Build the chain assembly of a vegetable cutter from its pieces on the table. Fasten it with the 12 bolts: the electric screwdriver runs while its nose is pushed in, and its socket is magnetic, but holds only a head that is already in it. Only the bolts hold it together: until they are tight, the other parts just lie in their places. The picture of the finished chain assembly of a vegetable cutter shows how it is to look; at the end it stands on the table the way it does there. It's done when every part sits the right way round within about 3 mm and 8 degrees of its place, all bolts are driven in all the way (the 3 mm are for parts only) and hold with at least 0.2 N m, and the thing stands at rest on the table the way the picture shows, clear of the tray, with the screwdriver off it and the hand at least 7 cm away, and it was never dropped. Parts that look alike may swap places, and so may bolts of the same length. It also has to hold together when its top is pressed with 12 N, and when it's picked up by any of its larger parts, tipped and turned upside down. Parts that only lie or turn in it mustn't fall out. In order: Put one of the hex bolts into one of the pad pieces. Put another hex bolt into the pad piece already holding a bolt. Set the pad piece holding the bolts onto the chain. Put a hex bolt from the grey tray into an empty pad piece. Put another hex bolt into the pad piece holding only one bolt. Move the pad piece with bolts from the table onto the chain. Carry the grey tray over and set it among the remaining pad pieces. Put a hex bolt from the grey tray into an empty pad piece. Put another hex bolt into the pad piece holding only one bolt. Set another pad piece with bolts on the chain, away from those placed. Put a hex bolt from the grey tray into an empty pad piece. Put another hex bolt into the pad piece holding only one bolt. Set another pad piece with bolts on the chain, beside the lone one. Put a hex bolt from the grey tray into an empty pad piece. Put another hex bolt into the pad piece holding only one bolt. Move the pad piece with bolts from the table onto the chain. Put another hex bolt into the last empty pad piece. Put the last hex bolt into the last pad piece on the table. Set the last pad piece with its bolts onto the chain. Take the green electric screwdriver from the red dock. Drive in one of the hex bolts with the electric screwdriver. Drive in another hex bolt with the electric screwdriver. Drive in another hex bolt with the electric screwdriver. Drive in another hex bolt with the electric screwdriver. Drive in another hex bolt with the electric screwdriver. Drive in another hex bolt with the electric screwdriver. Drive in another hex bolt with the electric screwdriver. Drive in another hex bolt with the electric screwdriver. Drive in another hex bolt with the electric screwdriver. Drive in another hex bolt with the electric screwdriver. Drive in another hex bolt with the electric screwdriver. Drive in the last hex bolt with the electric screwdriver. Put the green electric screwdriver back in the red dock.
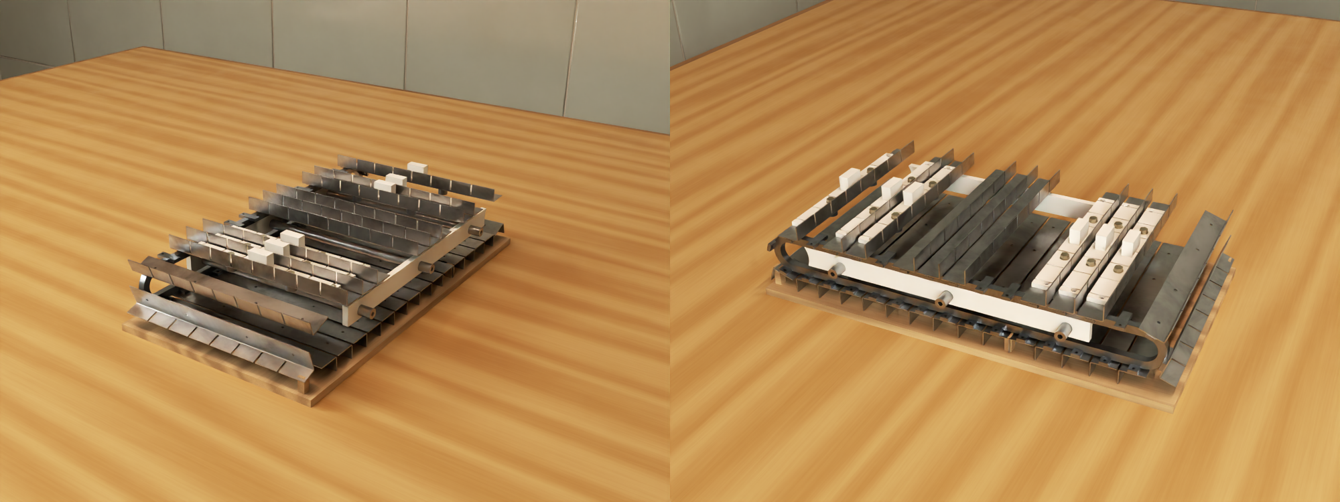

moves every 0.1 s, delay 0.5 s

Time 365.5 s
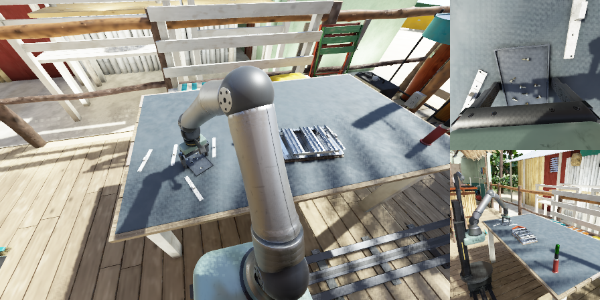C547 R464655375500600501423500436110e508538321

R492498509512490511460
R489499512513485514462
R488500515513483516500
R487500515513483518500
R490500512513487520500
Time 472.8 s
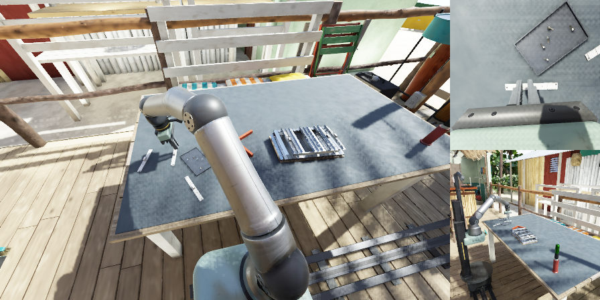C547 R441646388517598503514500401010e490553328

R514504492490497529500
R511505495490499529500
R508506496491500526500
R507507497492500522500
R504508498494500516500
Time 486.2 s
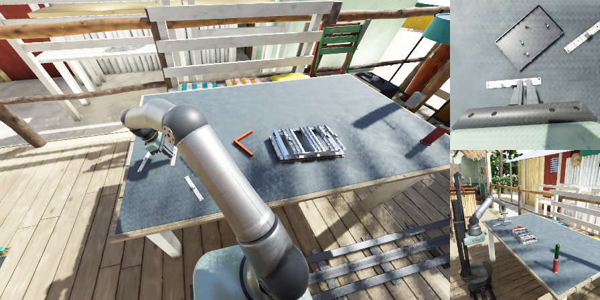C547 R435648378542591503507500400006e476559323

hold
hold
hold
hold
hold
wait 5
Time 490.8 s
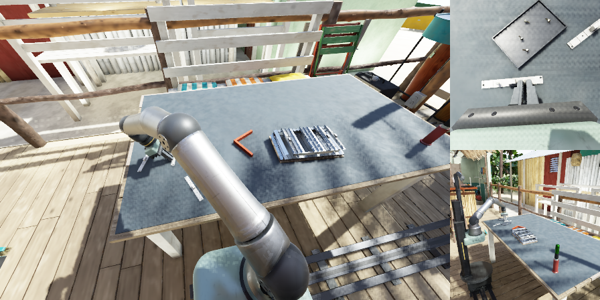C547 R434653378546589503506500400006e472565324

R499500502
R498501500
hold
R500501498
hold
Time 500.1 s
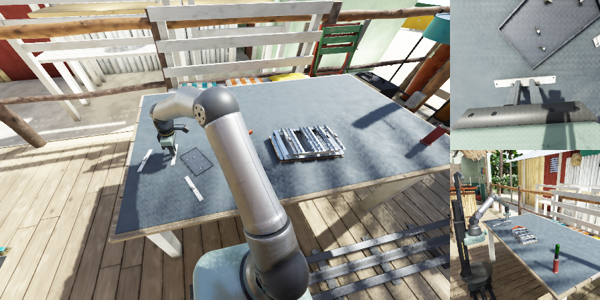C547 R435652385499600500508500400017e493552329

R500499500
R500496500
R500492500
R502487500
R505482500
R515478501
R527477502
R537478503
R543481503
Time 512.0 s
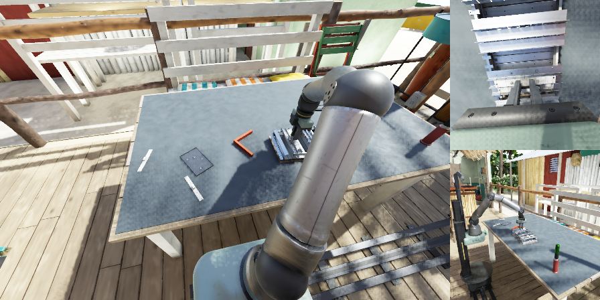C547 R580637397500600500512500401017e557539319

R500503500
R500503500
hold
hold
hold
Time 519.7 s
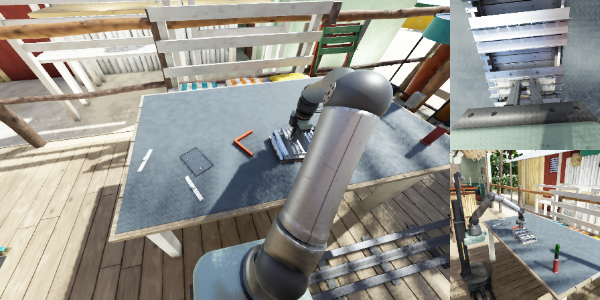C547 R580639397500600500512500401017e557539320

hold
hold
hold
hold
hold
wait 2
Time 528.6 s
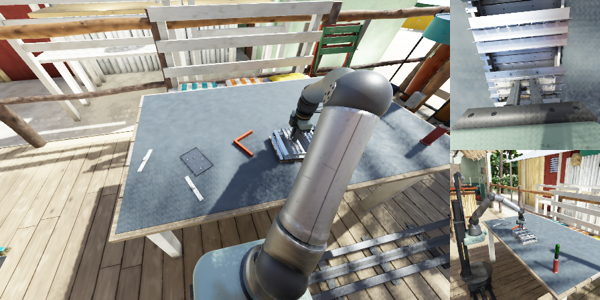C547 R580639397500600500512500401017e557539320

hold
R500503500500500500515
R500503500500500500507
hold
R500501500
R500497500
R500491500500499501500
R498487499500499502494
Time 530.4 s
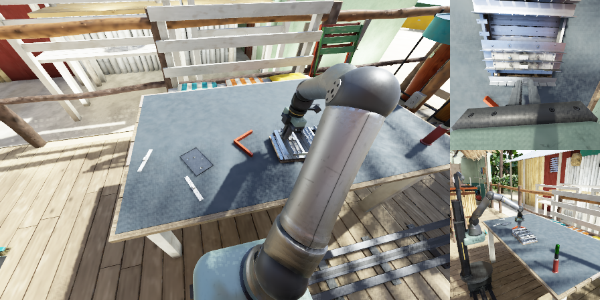C547 R563634393487599496529500404012e555536316

R457502492497485504500
R459502491497484504500
R460502491496484505500
R459503492496485504500
R459504493496485504500
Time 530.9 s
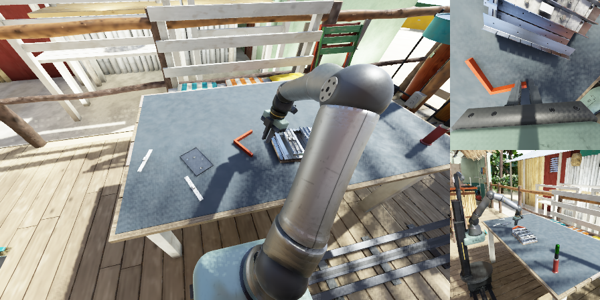C547 R542635389479597487553500415015e553536317

R459504492496484504500
R460505493495485504500
R459504492494485503500
R458504492494486503500
R458504492493486504500
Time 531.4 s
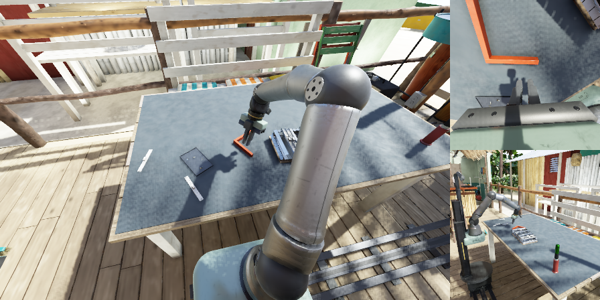C547 R519636385478594474576500435010e548537321

R461506492491489504500
R463510493488493504500
R464512493485496505500
R465515493483499506500
R470515494485500506500
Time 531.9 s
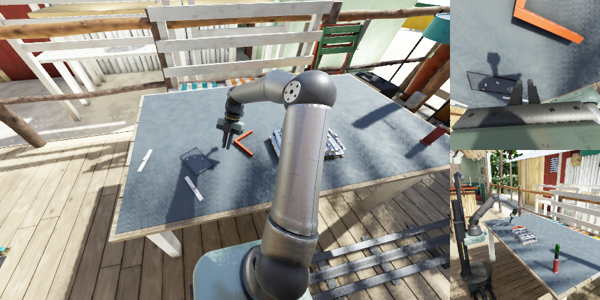C547 R494639380482588457592500462010e540546333

R476514496487500505500
R483512498491500503500
R491511499495501502500
R497506499
R500502500
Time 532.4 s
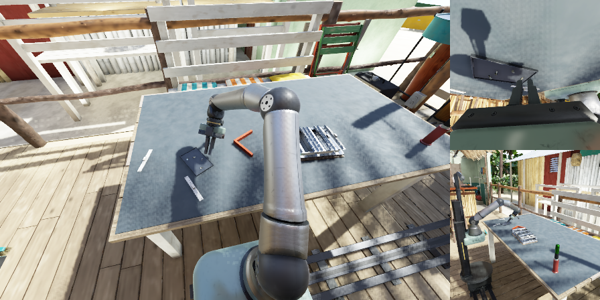C547 R476645376479573435595500469010e533560345

R500500499500500500500
hold
R500500500
hold
hold
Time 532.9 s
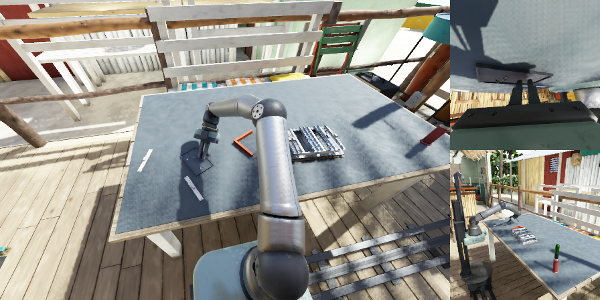C547 R470650375475564427595500468010e530571351

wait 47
R500501500
R501503500
R501504500
R500504500
R500504500
R500503500
R500502500
hold
R500501501
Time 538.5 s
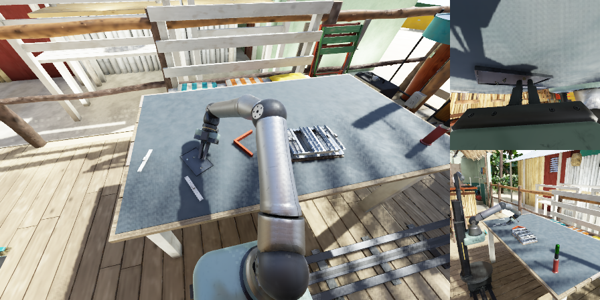C547 R470652375475564427595500468010e530572352

hold
hold
hold
hold
hold
hold
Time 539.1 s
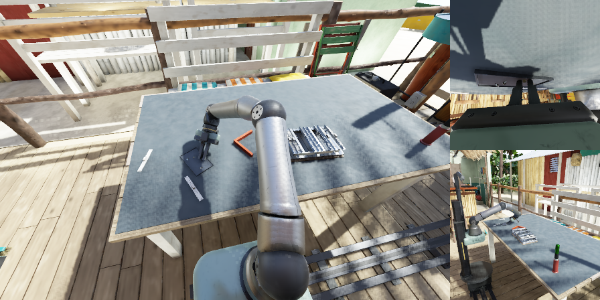C547 R470652375475564427595500468010e530573352

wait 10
R500501500500500500497
hold
R500501500500500500497
hold
hold
hold
hold
hold
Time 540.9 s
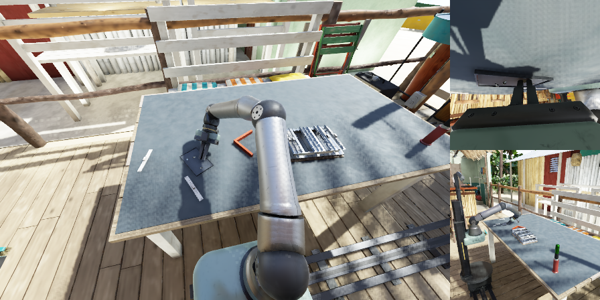C547 R470652375475563427595500468006e530573352

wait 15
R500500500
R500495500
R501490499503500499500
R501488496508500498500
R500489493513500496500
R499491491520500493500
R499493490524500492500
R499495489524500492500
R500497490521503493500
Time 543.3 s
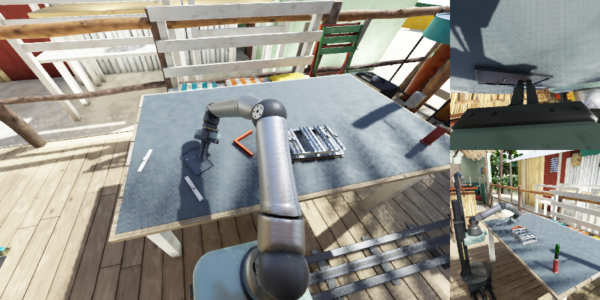C547 R470650375476566429595500468006e530568349

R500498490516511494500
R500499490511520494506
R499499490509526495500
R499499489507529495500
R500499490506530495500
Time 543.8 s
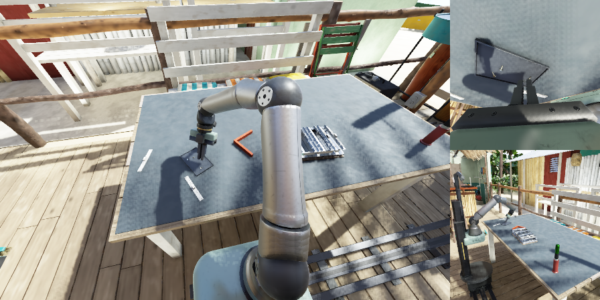C547 R470646369486591460595501468007e528544332

R500500491505530495500
R500499490503531495500
R500500491502531495500
R501500492502531494500
R501500491501531494500
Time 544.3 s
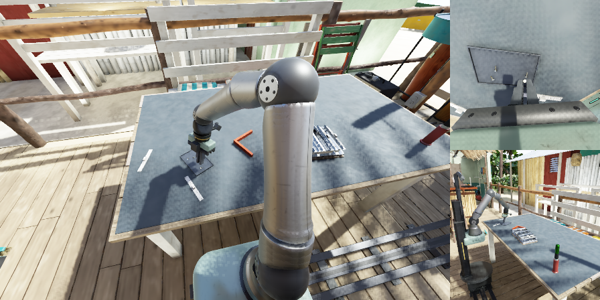C547 R470645364485597483576500434006e524534319

R500499490501531494500
R500500491500531495500
R500500491499531495500
R500500491499531495500
R500500491498531495500
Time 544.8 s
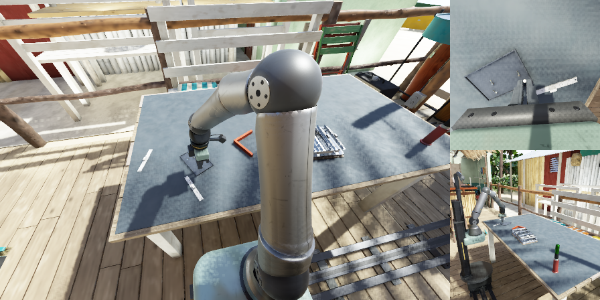C547 R470645359490600498520500402006e517527305

R500501491497531495500
R500501491497531496500
R500500491497531496500
R500500491496531497500
R500500490496531497500
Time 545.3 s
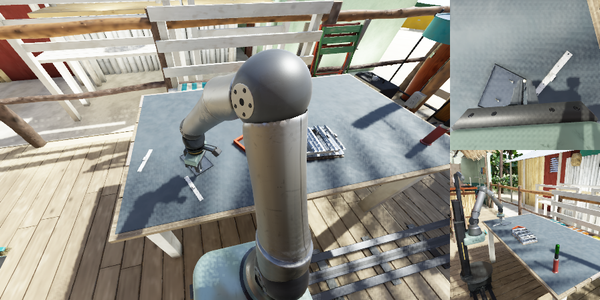C547 R470645354499600500467500406006e512526301

R500500490496531498500
R500501491495531498500
R500501491495531499500
R500501491495531500500
R500500491494531500500
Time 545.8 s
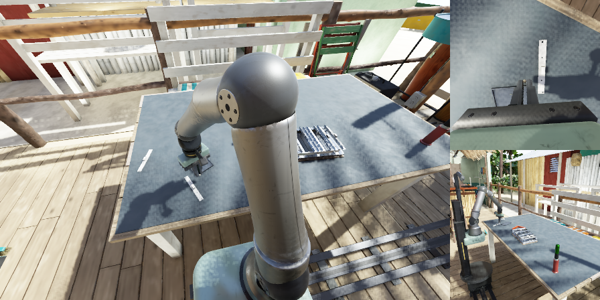C547 R470645348505599491416500446006e507526300

R501500491494530500500
R500501490494530502500
R500501491494531503500
R500502491493531503500
R500502489493529504500
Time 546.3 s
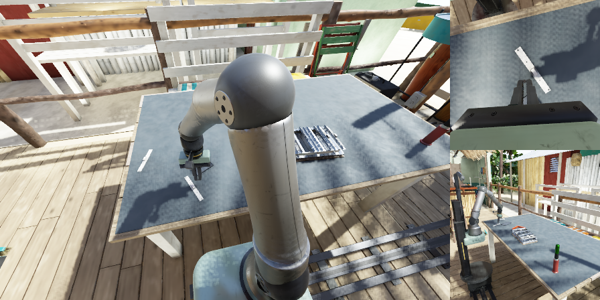C547 R470646343499598480400500503006e507526300

R500502490493527506500
R500502491494523507500
R500505493494516507500
R500507495495508506500
R500508498497503503500
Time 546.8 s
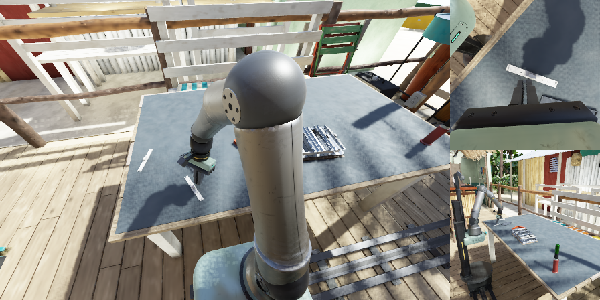C547 R470646338481595473419500558006e511525298

R500507499
R500504500
hold
hold
hold
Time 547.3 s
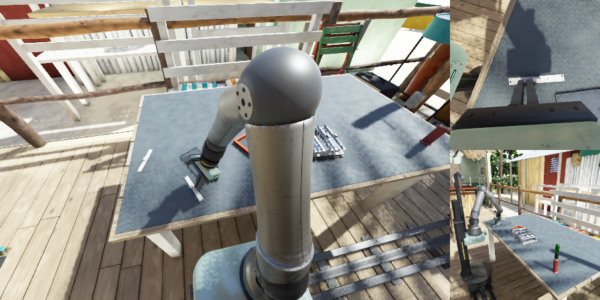C547 R470648335463589472441500580006e514525299

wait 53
R500501499
R501504498
R501505498
R500505499
R499504500
R500503500
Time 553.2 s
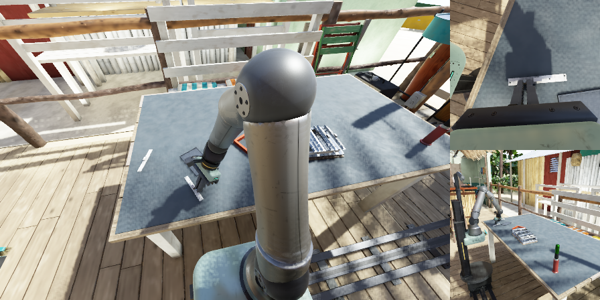C547 R470650334462588472441500581006e513526301

R500502500
hold
R500501501
hold
R499501501
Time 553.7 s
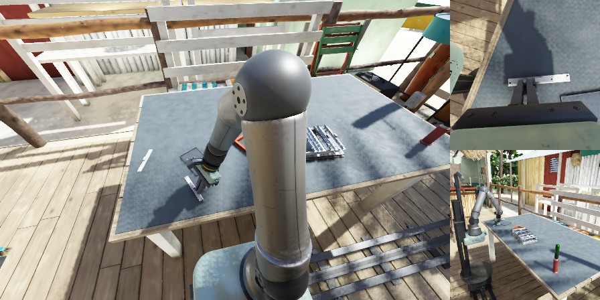C547 R470653334462588472441501581006e513526303

hold
R499500499
R500500498
R501500498
R502500500
hold
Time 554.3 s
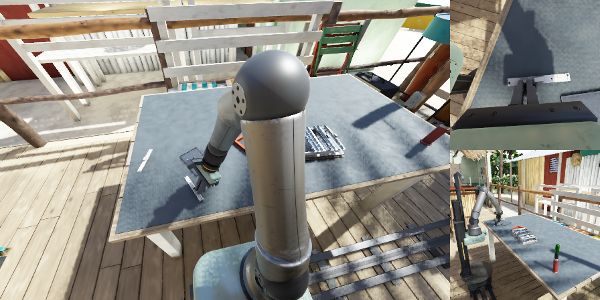C547 R470653334462588472441501581006e513527303

R501500501
R500500502
R499501501
R498501500
R498501499
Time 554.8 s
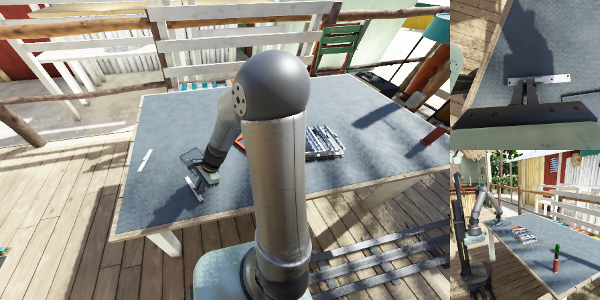C547 R470653334462588472441500581006e513527303

hold
hold
hold
hold
hold
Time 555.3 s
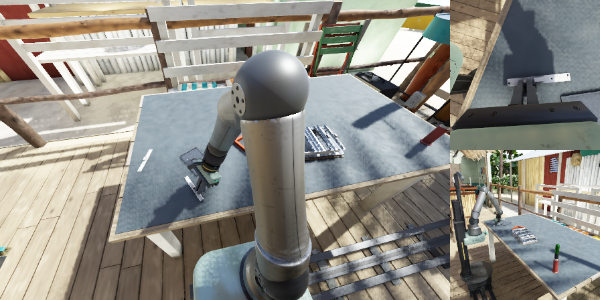C547 R470654334462588472441500581006e512527304

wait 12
R500500500501500500514
R500500500501500500504
R500500499500500500496
R500500500500500500496
hold
R500497500
R500493500
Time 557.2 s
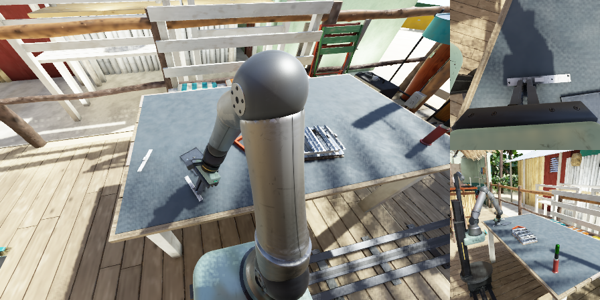C547 R470654334462588473441500581020e513527303

R500491501500500499500
R500490502501501498500
R500492505504500494500
R501494509508500489500
R501497516511500485500
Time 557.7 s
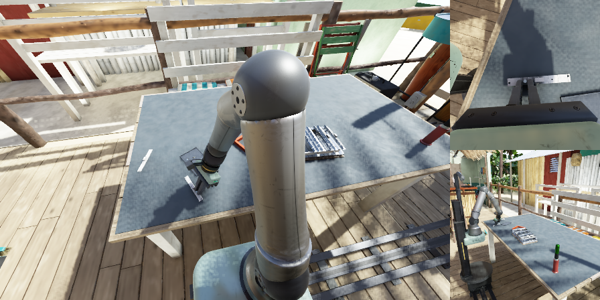C547 R470653334462589473441500581011e513526303

R502498524513500482500
R501500530514500481500
R501500532514500481500
R502500532514500480500
R502501531515500479500
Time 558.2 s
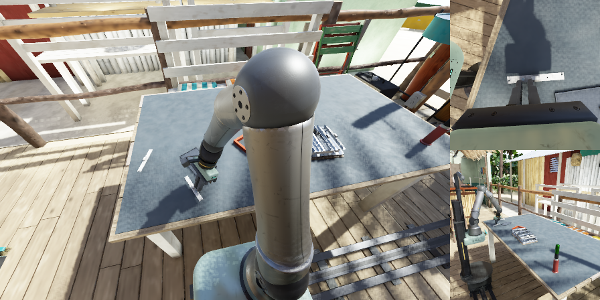C547 R470649336471593479441500581011e512524297

R501502526516500478500
R501502520517500477500
R501502515518500476500e450521483
R501501511518500476500
R501501508516500478500
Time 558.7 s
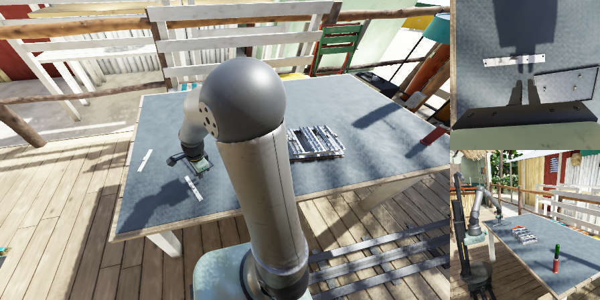C547 R471648353509599506441501581011e497527294

R501502507514500482500
R500502505510500487500
R501502503506500491500
R501502502503500495500
hold
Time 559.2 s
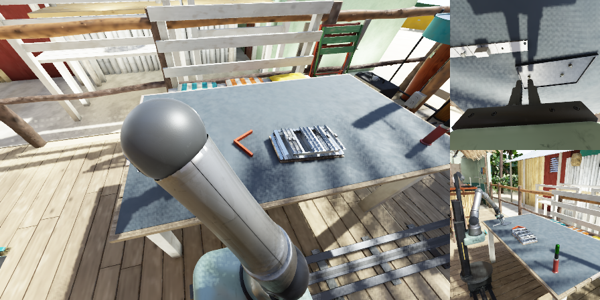C547 R472649363549580535442500581011e473539286

hold
hold
hold
hold
hold
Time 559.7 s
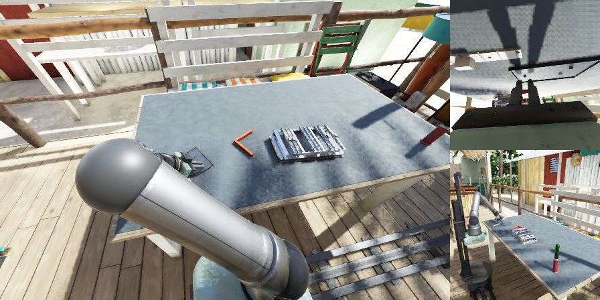C547 R472650365562564545442500581011e463546283

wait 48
R500502500
R500504501
R499505501
R499504500
R500503499
R500503500
R500502500
R500502500
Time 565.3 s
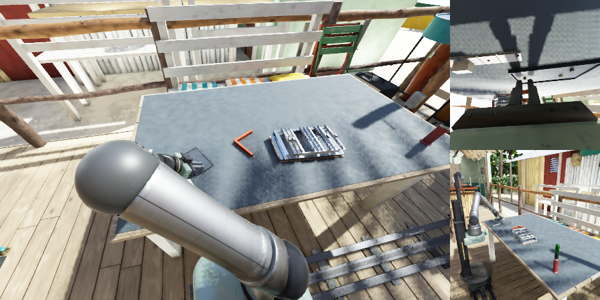C547 R472651365562564545442500581011e463547283

hold
hold
hold
hold
hold
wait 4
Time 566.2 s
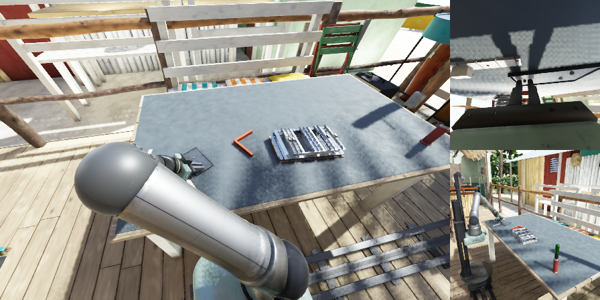C547 R472652365562564545442500581011e462548283

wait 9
R500502500500500500497
hold
hold
R500502500499500501497
hold
hold
hold
hold
hold
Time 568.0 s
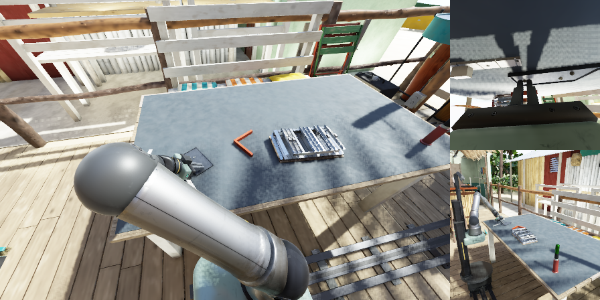C547 R472652365563564545442500581006e462548283

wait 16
R500500500
R500496500
R501493500499500501500
R500492499497500505500
R499493497494500509500
R498495496490500514500
R498497495486500519500
